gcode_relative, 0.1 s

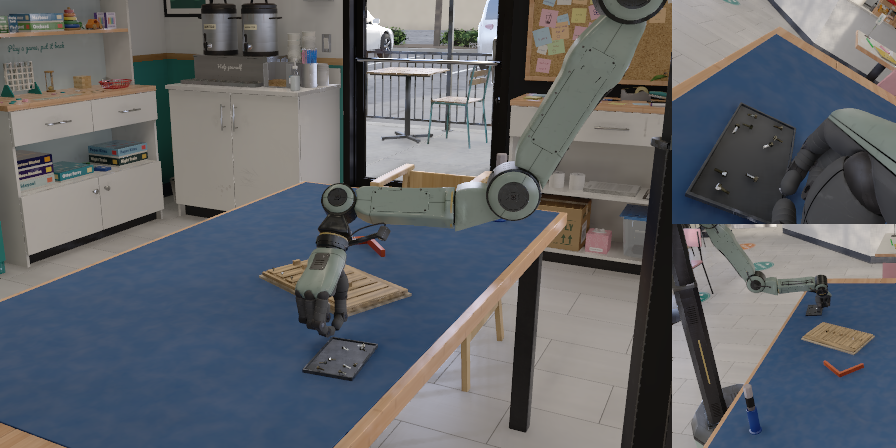R 601 -41 22, -11 7 -99, 61 80 -1, 0, tips 22 43 128, 24 69 131, 8 53 89, -13 49 80. Base. Camera 757 1294 637, -12 -95 -28, -99 12 -1

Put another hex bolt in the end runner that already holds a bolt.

G91 G1 X-1.6 Y6.8 Z-1.0 A0.6 B1.1 C0.1 S0.0
